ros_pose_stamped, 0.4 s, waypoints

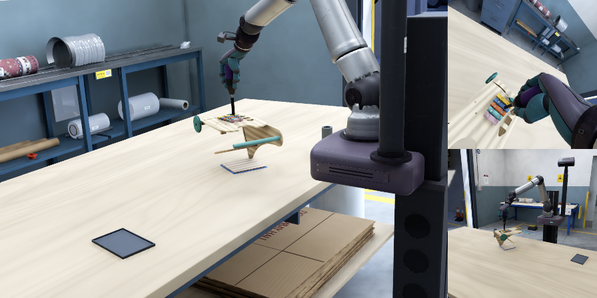R 640 -203 287, 0 1 -100, 95 -30 0, 26, tips 15 25 124, 21 66 126, 5 66 125, -13 59 122, -28 61 109. Base. Camera -508 1315 622, 59 -75 -28, -80 -60 -6
pose: {position: {x: 0.6401, y: -0.2026, z: 0.2865}, orientation: {x: -0.806, y: -0.592, z: -0.003, w: 0.002}}
gripper: {position: 0.0258}
thumb: {thumb_x: 0.0148, thumb_y: 0.0251, thumb_z: 0.1244}
index: {index_x: 0.0206, index_y: 0.0658, index_z: 0.1255}
middle: {middle_x: 0.0047, middle_y: 0.0661, middle_z: 0.1254}
ring: {ring_x: -0.0127, ring_y: 0.0589, ring_z: 0.1220}
little: {little_x: -0.0278, little_y: 0.0611, little_z: 0.1093}
base: {forward: 0.0000, left: 0.0000, turn_left: 0.000}

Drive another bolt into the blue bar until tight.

pose: {position: {x: 0.6405, y: -0.2024, z: 0.2812}, orientation: {x: -0.806, y: -0.592, z: -0.002, w: 0.003}}
gripper: {position: 0.0112}
thumb: {thumb_x: 0.0184, thumb_y: 0.0601, thumb_z: 0.1104}
index: {index_x: 0.0193, index_y: 0.0434, index_z: 0.1167}
middle: {middle_x: 0.0050, middle_y: 0.0545, middle_z: 0.1209}
base: {forward: 0.0000, left: -0.0002, turn_left: 0.000}
